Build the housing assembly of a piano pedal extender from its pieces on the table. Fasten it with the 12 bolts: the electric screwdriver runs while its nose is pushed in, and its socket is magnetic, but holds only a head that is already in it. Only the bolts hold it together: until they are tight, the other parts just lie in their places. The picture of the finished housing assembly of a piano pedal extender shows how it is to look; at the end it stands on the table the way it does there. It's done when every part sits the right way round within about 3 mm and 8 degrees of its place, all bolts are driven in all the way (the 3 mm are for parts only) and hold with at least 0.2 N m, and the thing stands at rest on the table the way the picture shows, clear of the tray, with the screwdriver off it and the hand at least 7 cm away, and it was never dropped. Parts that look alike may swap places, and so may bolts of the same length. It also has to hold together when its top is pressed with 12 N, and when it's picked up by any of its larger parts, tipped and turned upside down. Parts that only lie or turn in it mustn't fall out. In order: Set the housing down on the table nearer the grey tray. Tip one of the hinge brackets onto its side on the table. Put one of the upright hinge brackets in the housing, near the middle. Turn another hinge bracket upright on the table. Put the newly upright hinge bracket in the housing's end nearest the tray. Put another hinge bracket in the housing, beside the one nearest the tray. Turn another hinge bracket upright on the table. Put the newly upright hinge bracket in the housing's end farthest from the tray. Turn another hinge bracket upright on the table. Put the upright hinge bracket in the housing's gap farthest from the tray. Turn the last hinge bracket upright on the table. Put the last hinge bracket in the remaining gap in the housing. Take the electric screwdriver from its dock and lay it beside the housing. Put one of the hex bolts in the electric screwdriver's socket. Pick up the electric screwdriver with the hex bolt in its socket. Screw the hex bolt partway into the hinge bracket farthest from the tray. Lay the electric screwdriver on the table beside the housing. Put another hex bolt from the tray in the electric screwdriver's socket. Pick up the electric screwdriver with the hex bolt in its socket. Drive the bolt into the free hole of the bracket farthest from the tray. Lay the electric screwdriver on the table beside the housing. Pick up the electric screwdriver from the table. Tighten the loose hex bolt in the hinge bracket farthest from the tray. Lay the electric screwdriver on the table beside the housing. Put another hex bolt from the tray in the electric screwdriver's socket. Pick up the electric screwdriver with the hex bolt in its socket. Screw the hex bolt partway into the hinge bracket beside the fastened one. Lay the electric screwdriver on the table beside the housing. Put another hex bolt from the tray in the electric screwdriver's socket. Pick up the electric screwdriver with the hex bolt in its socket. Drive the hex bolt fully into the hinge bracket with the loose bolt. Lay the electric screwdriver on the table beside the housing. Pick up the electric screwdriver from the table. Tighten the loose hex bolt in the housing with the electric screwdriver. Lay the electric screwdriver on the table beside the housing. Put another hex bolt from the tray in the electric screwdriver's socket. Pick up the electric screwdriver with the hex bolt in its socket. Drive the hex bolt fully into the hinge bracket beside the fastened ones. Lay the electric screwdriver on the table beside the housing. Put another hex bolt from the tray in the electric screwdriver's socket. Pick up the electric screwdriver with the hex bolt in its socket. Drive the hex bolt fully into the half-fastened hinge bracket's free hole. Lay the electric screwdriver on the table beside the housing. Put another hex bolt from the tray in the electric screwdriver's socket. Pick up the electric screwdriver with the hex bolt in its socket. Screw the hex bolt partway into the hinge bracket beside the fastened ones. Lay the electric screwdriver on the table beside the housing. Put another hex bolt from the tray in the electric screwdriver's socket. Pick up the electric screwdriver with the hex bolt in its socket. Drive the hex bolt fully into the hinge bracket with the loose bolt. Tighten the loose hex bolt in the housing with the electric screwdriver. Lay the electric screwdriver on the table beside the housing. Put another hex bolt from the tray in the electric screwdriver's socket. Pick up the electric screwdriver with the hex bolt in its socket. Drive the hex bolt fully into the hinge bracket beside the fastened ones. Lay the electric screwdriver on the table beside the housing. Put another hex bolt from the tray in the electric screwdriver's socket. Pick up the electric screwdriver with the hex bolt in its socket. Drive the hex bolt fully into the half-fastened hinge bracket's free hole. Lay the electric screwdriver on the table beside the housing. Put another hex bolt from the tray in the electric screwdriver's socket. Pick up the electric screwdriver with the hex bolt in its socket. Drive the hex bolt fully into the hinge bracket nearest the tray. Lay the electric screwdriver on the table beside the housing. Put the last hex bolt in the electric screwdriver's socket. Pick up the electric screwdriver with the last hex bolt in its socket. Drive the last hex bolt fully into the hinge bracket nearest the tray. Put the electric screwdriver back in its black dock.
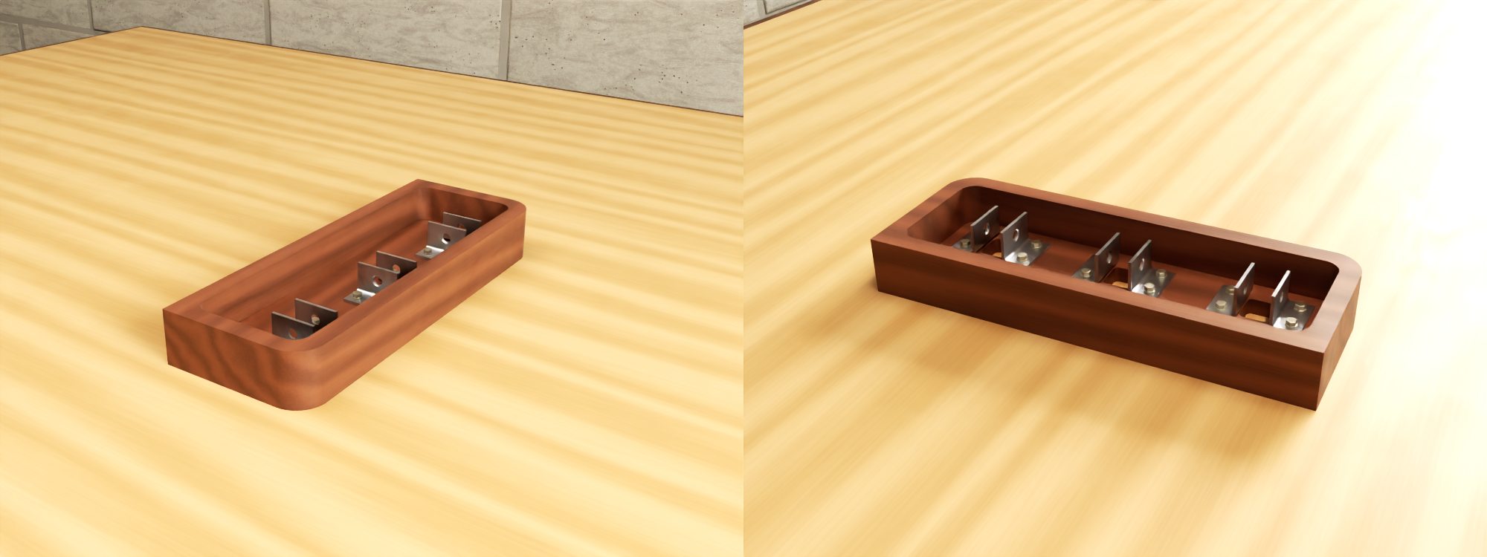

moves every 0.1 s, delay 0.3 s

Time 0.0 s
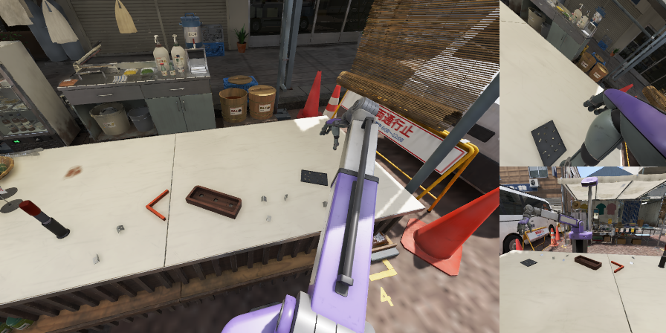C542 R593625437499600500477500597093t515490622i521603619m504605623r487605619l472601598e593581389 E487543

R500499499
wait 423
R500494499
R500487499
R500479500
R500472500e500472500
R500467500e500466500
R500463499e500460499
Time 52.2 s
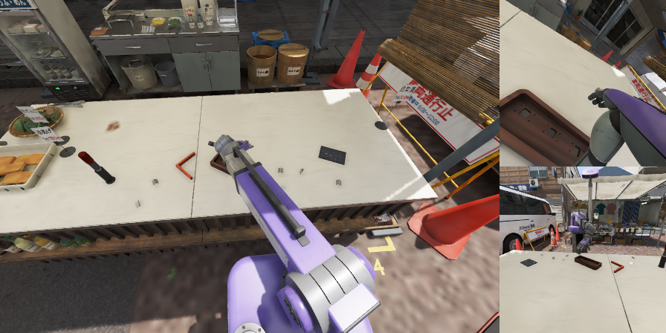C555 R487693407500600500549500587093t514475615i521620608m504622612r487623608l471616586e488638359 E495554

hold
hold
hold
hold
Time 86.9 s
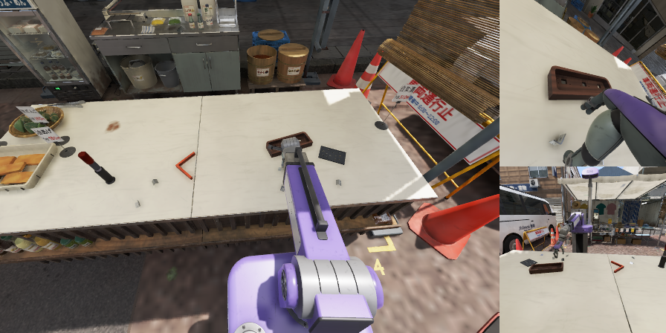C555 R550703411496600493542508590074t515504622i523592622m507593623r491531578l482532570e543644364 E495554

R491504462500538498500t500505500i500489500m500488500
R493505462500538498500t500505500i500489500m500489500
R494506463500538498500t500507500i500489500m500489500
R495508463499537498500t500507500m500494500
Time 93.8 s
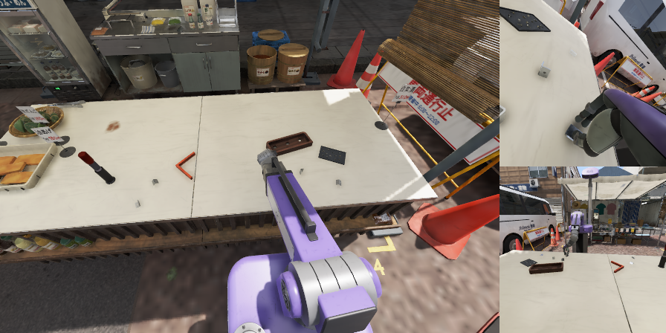C555 R548716375499600499593501463014t515533622i524562623m507562623r491532578l482532570e525656359 E495554

R496502501
R497499501
R498496501t500502500i500497499m500498500
R499496501t500504499i500498499m500498499
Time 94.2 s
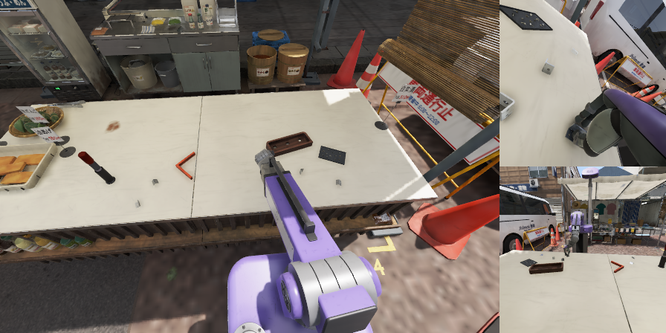C555 R545717376499600499593501463014t515533622i524562623m507562623r491532578l482532570e523657360 E495554

Rt501508497i499496499m499496498r500499497l501500498
Rt501511496i499496499m499495498r500499496l502499496
Rr500499496
Rr500499496l502500496
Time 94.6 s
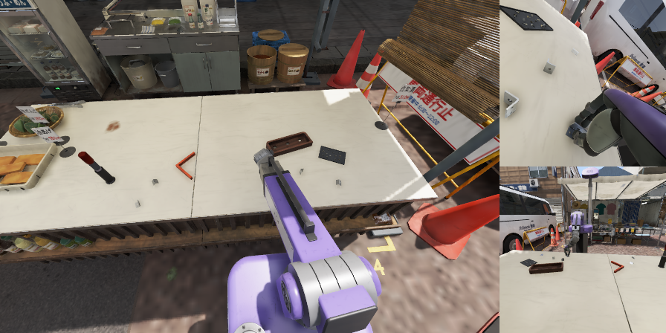C555 R544716377499600499593501463010t515535622i524559622m507561623r491532578l482532570e522657361 E495554

Rr500499496l502500496
Ri500498500r500499496
Rr500499496l501499496
Ri500497499m500498499r500499496l500499496
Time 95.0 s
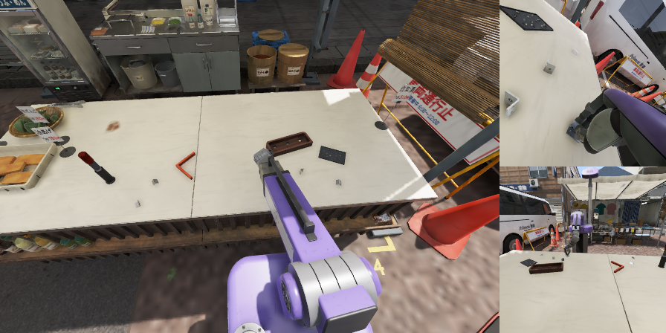C555 R544716377499600499593501463000t516543619i523557621m506557621r492531574l483531566e522657361 E495554

Rt501505499i499496499m500497499r500499496
Rr500499496l500500498
Rm500497499r500499496l500501498
Ri500496499m500496499r500500496
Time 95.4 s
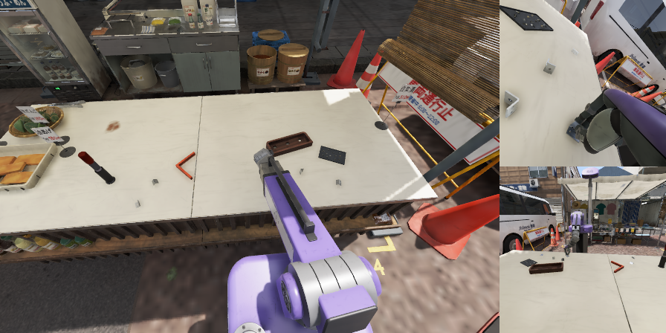C555 R544716377499600499593501463000t516543619i523557622m506557621r492529570l484530561e522657361 E495554

Rt501506498i500496499l500501499
Rr500500497
Ri499496499m500496499r500500497
Ri499495499
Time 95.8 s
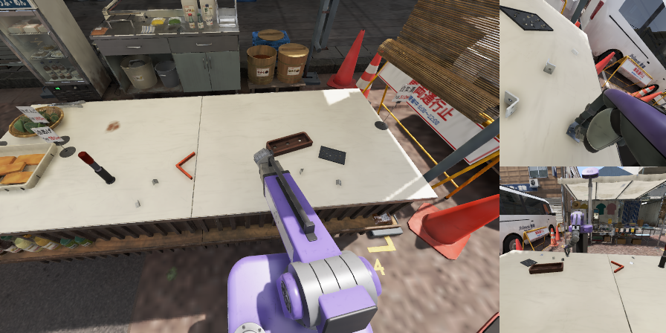C555 R544716377499600499593501463000t516543620i523556621m506556621r492528566l483531557e522657361 E495554

Rt500507498
Rm500496498
hold
R500498500t501505498i500497499m500497499
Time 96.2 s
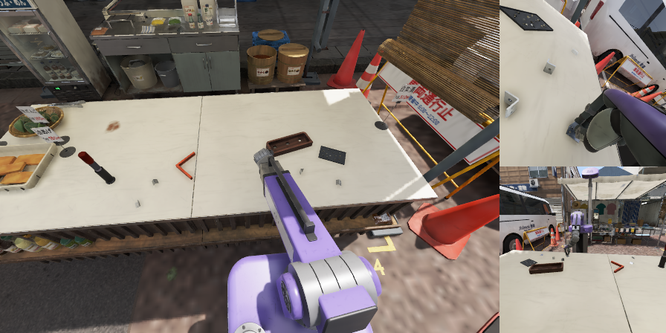C555 R544716377499600499593501463000t516543620i523555621m506556622r492528564l483531557e522657361 E495554

R500495499t500504498
R501490499
R501486499t500504499i499498500l501500501
R500484500m500498499r500501499l501500502
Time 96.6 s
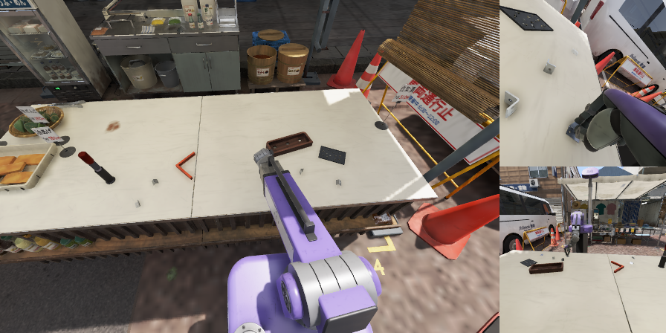C555 R544716377499600499593501463000t516543620i523555621m506556622r492528564l483531557e522657361 E495554

R500484500t500504499r499501500
R500489500l500500503
Rr499501500
Rt501504498
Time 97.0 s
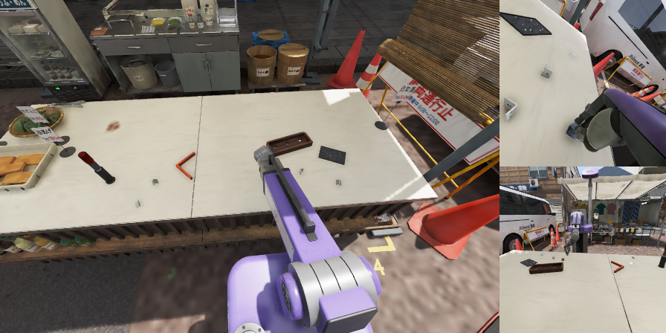C555 R544711377499600499593501463000t516542621i523555621m506556622r492529564l483531557e522653360 E495554

Rl501500502
Rr500500499
Rl501500502
Rr500500499
